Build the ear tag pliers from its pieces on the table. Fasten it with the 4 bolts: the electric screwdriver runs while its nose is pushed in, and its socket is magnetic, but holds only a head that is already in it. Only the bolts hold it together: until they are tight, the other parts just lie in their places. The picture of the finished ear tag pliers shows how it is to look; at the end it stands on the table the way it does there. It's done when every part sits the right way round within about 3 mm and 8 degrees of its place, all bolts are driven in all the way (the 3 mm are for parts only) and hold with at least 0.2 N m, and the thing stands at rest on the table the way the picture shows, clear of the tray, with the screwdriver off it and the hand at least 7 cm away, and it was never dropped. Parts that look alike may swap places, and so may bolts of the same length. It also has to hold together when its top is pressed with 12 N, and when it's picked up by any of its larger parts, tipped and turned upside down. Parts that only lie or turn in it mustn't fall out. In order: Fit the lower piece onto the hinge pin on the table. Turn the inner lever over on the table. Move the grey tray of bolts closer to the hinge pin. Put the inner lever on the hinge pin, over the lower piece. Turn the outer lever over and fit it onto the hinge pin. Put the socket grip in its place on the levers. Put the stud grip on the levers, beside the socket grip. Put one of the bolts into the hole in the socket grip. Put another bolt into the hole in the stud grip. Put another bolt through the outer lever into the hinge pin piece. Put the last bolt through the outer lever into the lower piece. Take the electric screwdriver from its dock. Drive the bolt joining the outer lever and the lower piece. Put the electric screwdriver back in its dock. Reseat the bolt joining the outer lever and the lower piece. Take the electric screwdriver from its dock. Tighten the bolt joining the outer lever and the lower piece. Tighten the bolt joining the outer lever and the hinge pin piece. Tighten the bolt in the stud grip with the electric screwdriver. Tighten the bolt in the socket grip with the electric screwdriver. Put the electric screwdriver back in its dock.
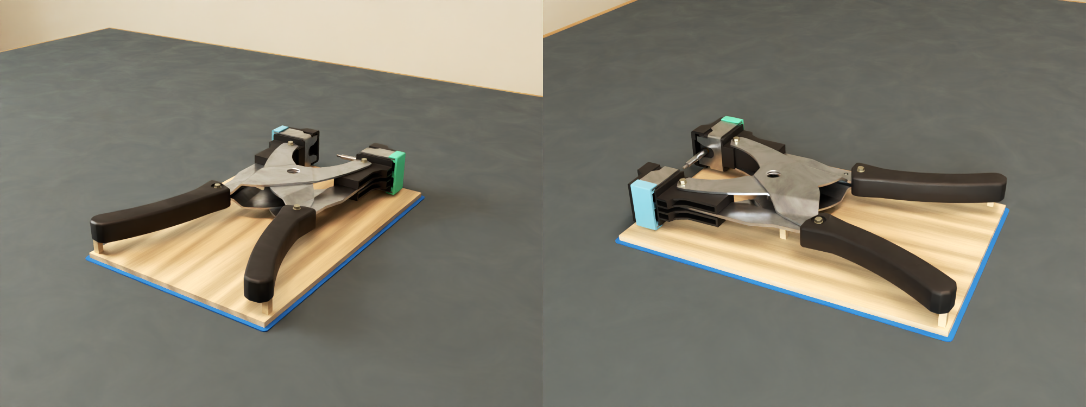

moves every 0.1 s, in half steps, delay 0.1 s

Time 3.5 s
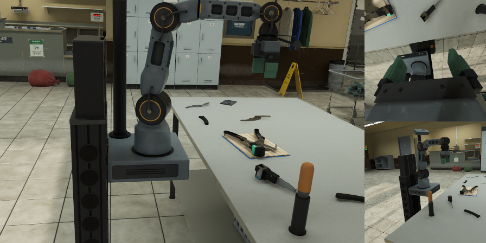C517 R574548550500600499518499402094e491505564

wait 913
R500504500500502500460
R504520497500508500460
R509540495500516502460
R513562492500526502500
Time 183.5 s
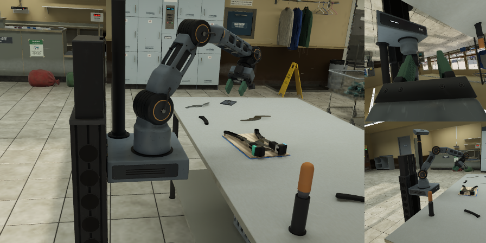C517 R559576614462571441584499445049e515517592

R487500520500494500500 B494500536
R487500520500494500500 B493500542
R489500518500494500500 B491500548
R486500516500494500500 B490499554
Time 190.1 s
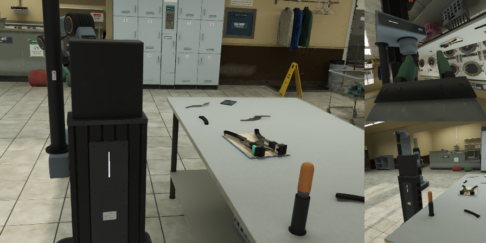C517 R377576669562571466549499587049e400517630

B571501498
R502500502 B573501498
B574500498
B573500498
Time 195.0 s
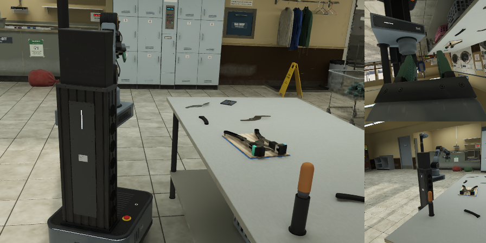C517 R416577810528571435592499539049e406517760

R510500499500504500500 B531497413
R510500499 B531497412
B531497413
B531497413
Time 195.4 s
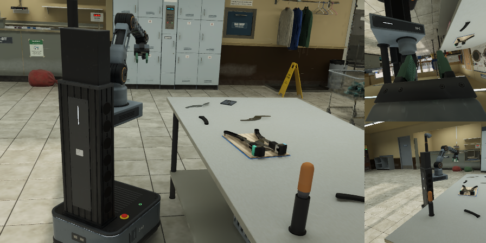C517 R450577816509571430599499512049e426517771

B531497413
B531497415
R498500500 B530497417
R496498501 B530497419
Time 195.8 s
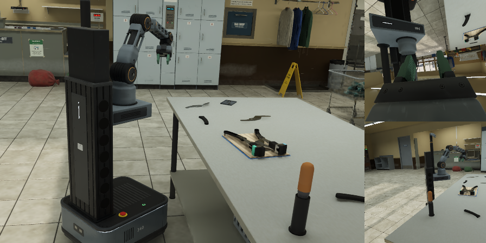C517 R481577813491571430599499487049e447517776

R494500503500498500500 B529497421
R495500505 B527498425
R493500507500496500500 B525498430
R491498507500496500500 B524498432
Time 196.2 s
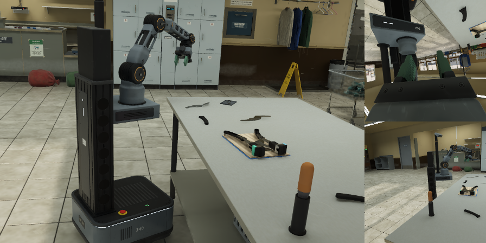C517 R507577806476571433594499466049e466517776

R493500509 B523498435
R493500507500498500500 B521498441
R490500512500496500500 B519498448
R488500514500494500500 B517499453
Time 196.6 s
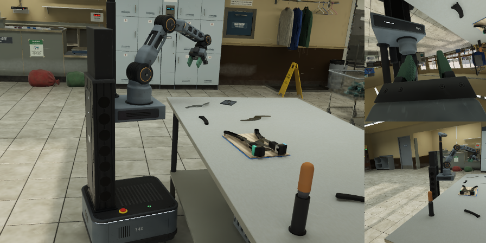C517 R526577796466571438587499451049e481517774

R488500516500494500500 B515499459
R490500516500494500500 B512499465
R490500518500494500500 B510499471
R490500518500494500500 B507499478
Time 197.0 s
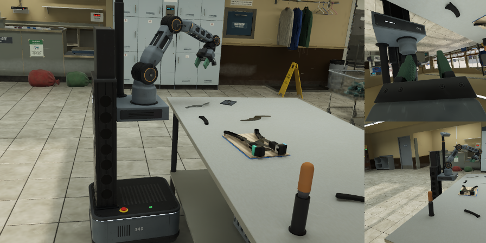C517 R536577791462571440584499445049e490517772

R490500518500494500500 B505499484
R489498520500494500500 B502499491
R489498520500494500500
R490500518500494500500
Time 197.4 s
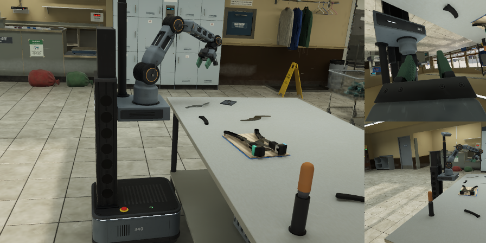C517 R537577793462571440584499446049e493517772

R492500511
R497500507
R498500502
hold
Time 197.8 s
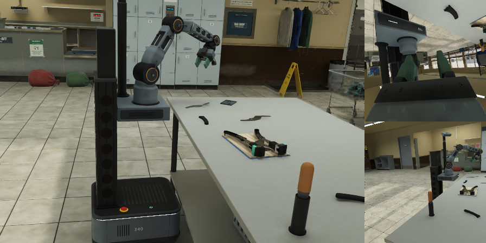C517 R536577795464571439585499448049e492517773

R498500500
hold
R500500502500498500500
hold
R500500500500500500500 B500500500
